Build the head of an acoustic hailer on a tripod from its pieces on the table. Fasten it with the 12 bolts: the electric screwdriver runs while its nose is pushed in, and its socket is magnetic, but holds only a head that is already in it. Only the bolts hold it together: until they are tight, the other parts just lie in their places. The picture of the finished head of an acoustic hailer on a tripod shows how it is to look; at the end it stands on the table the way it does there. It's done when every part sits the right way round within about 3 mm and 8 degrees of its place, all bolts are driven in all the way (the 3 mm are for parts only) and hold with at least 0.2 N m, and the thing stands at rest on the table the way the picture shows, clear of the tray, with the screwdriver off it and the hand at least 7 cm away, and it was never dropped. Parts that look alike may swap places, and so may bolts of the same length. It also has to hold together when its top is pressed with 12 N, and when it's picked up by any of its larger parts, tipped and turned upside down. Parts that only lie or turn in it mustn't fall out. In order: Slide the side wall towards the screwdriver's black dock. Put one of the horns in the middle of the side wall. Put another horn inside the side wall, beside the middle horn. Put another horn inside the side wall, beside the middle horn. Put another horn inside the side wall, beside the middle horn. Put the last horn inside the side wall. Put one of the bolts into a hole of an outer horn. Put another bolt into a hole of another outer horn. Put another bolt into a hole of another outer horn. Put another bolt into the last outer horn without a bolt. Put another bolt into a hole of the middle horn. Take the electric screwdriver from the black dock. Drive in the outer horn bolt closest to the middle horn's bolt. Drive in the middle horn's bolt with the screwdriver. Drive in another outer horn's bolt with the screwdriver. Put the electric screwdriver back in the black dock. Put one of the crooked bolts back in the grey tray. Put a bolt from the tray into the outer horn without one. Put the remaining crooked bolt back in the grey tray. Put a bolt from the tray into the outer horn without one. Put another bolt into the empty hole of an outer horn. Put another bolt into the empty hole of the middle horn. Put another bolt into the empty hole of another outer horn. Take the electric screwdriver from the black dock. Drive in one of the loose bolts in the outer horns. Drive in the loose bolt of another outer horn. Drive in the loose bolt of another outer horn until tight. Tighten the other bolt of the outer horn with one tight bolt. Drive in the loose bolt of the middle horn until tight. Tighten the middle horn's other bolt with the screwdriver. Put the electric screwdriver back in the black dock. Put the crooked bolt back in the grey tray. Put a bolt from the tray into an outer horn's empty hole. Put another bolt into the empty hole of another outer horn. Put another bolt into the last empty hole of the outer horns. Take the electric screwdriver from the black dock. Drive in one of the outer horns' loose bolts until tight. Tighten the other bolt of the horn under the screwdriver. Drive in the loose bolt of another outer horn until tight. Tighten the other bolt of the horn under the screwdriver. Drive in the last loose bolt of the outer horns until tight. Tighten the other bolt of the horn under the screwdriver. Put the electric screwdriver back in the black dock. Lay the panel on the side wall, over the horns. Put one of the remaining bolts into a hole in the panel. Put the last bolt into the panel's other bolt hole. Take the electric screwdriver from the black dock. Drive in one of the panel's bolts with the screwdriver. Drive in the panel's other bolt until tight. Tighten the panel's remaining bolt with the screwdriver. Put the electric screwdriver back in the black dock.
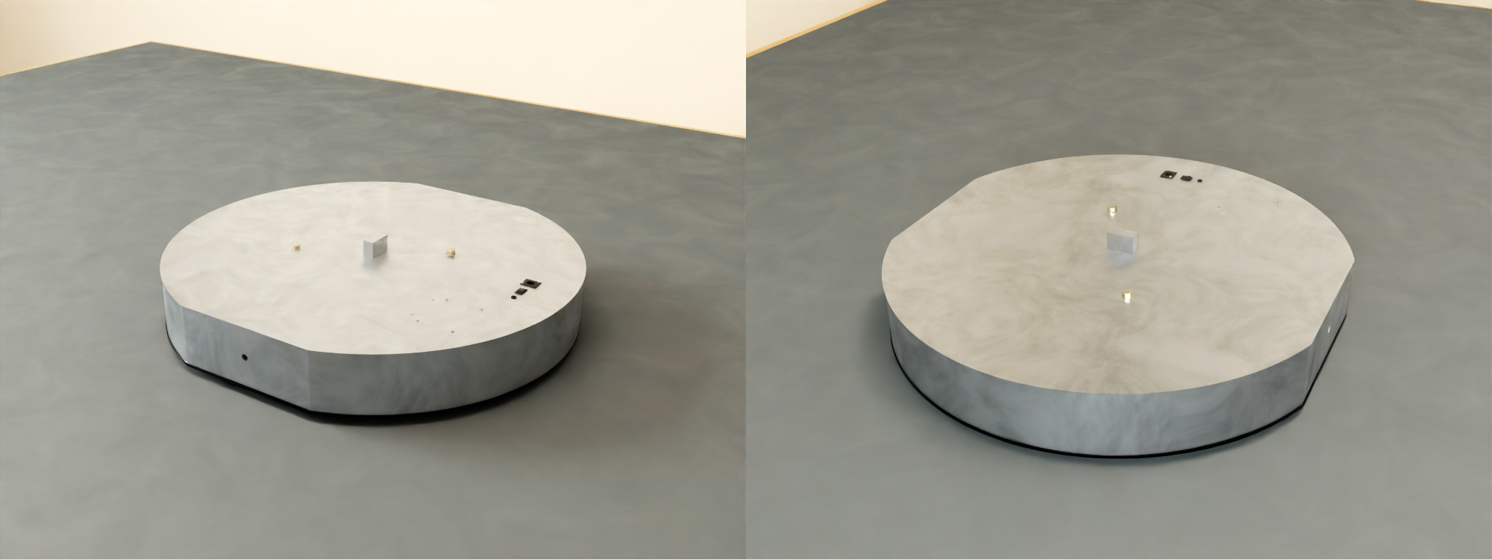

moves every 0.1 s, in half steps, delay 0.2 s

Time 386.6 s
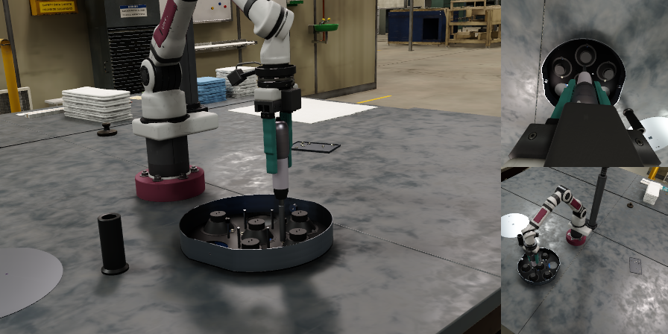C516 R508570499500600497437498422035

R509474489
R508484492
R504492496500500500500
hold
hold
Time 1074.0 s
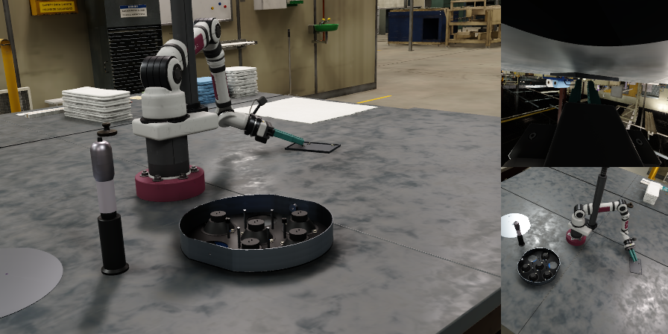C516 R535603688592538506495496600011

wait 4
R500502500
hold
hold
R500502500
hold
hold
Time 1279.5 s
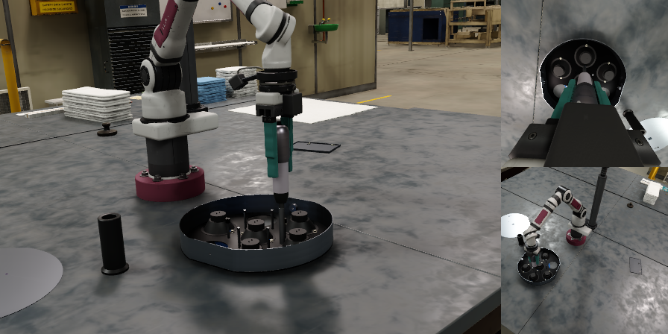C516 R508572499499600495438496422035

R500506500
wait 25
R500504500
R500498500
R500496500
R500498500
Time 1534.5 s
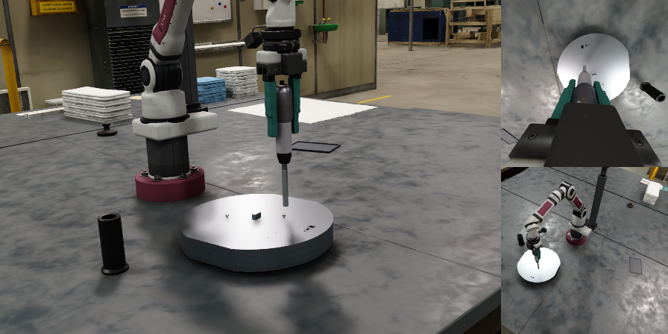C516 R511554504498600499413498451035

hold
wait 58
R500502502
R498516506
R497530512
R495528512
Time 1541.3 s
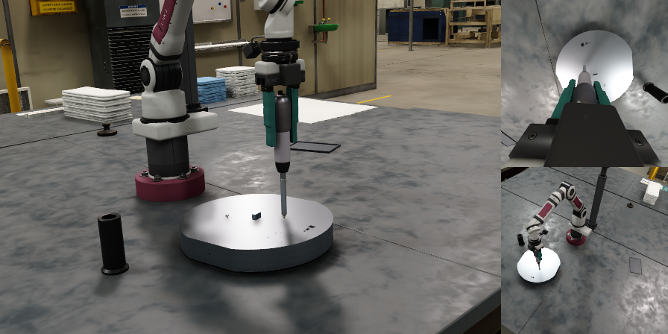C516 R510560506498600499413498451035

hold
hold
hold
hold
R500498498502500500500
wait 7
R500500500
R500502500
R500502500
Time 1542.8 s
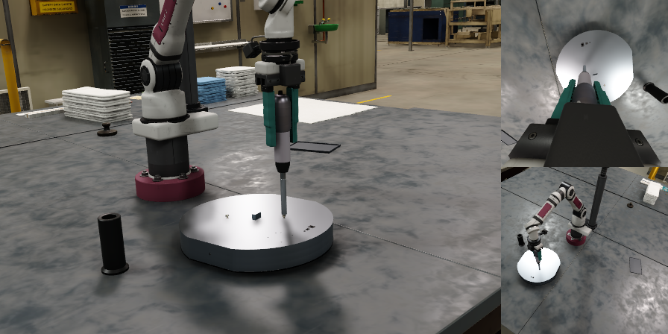C516 R510560505498600500413498451035

hold
hold
hold
hold
hold
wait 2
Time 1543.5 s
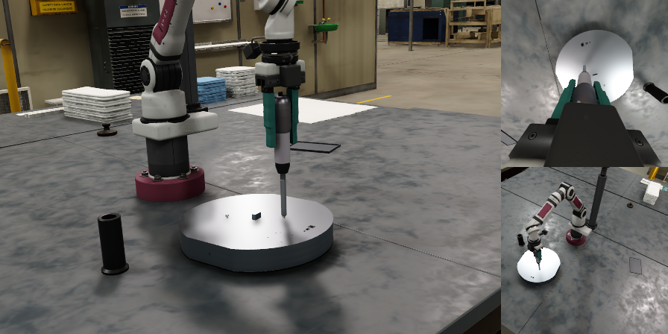C516 R510560505498600500413498451035

hold
hold
hold
R500490500
R502476498
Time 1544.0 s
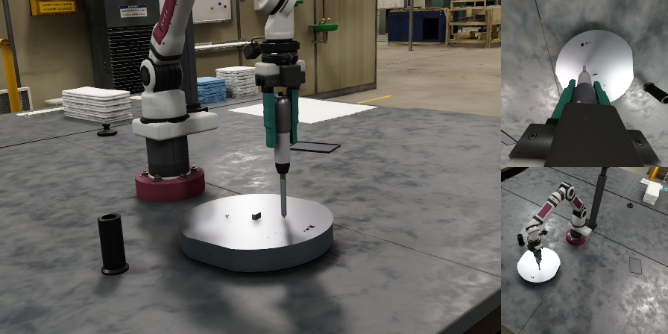C516 R510560505498600500413498451035

R504468494498500500500
R505470490
R504480492
R502490496
hold
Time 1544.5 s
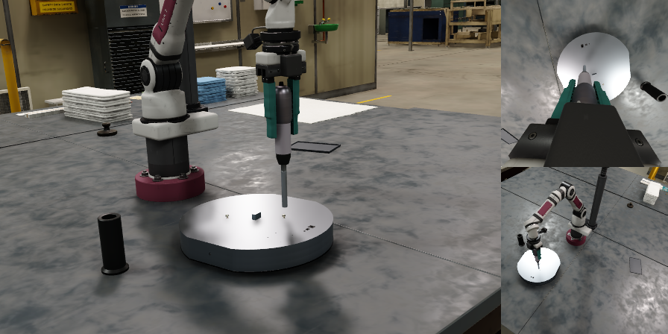C516 R511554504498600499413498451035

hold
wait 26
R500500500
R498512504
R495530510
R495534512
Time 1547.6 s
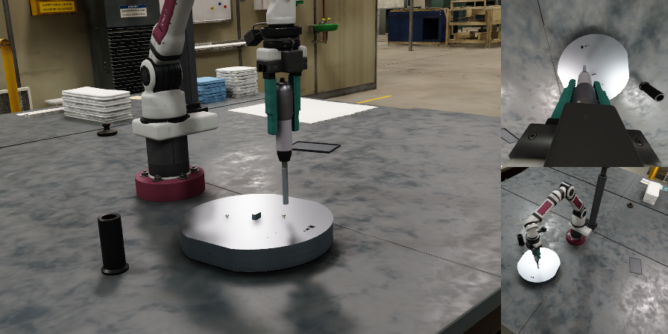C516 R511554504498600499413498451035

R496520508
hold
hold
hold
hold
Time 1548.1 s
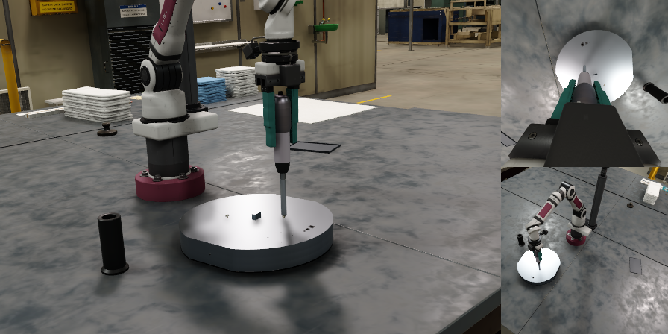C516 R510560506498600499413498451035

hold
hold
hold
R500500500
R500502500
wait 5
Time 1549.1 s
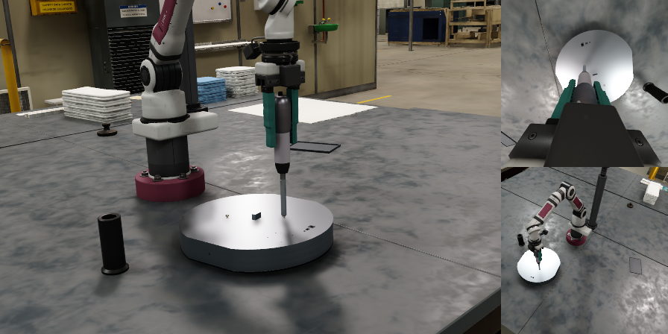C516 R510560506498600499413498451035

hold
hold
R500502500
R500506500
R500508500
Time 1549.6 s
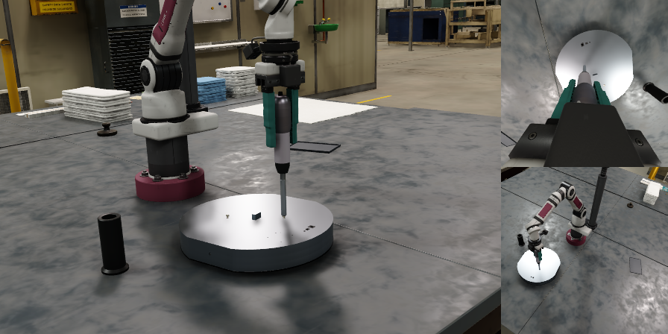C516 R510560506498600499413498451035

hold
hold
hold
hold
hold
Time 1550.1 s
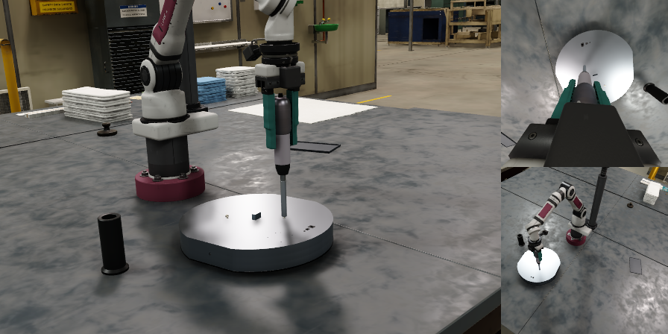C516 R510561506498600499413498451035

hold
R500500500
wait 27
R500506500
R500510500
hold
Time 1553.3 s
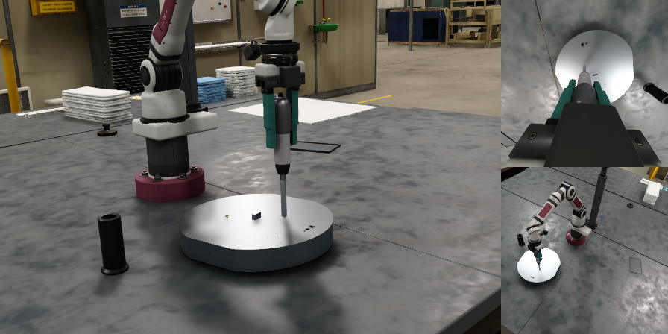C516 R510561506498600499413498451035

hold
hold
hold
hold
hold
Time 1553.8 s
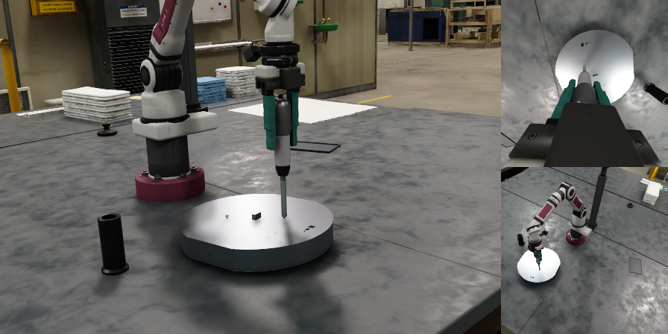C516 R510561506498600499413498451035

hold
hold
hold
hold
hold
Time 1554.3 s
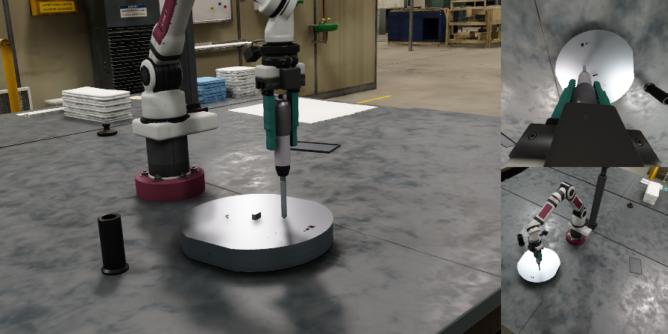C516 R510561506498600499413498451035

hold
hold
hold
hold
hold
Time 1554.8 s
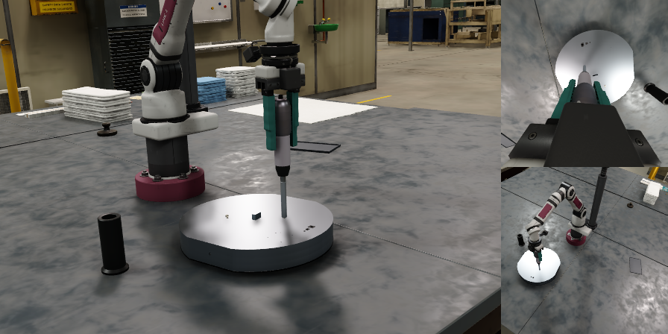C516 R510561506498600499413498451035

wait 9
R500500500
R500498500
R500498500
hold
hold
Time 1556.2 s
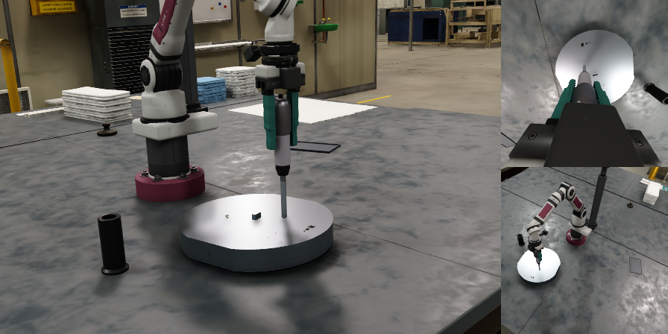C516 R510561506498600499413498451035

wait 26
R500494500
R498476500
R486456501
R456448503
R428450504
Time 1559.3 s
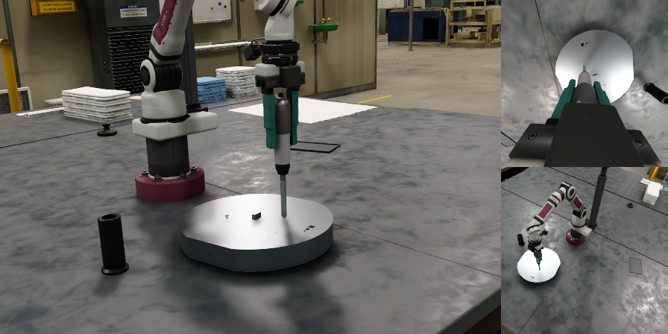C516 R510558506498600499413498451035

R410462505
R408478503
R420498503
R438512502
R462522502
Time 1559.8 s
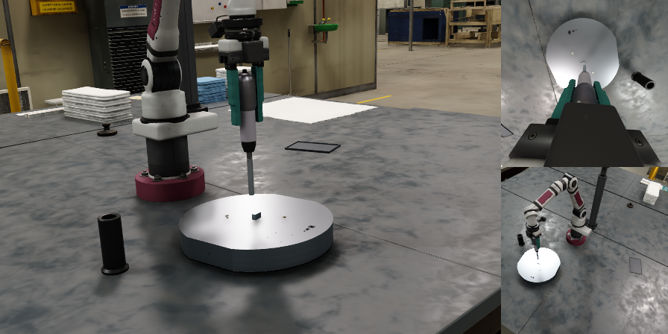C516 R491549507499600499413499451035

R482524503
hold
hold
R500498500
hold
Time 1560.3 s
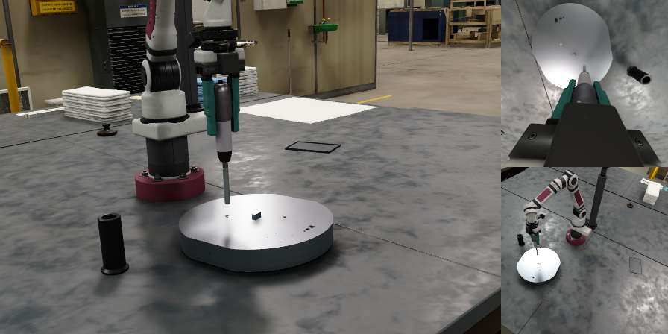C516 R484554507498600499413498451035

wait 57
R500502500
R498516504
R496532508
R496530508
R498516506
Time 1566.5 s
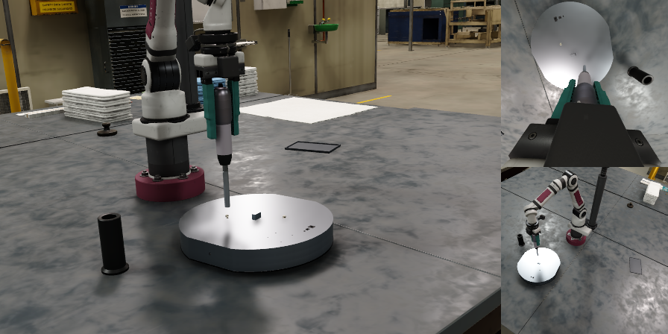C516 R483558508498600499413498451035

R500502502
hold
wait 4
R500500500
R500502500
hold
